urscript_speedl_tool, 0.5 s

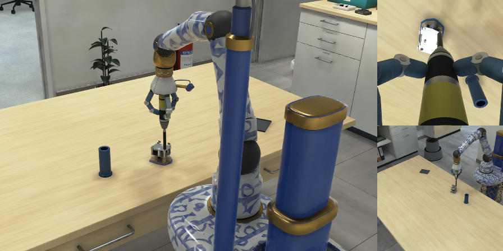R -68 690 1512, -2 100 1, -65 -1 -76, 29, tips 0 -23 132, 23 11 132, -16 8 132. Base. Camera 884, 1 43 90, 100 -3 0

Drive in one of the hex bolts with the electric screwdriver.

speedl(in_tool([0.000, 0.000, 0.000, 0.00, 0.00, 0.00]), a=5)
rq_move(230)
set_thumb([0.000, 0.000, 0.000])
set_index([0.000, 0.000, 0.000])
set_middle([0.000, 0.000, 0.000])
set_base([0.000, 0.000, 0.000])
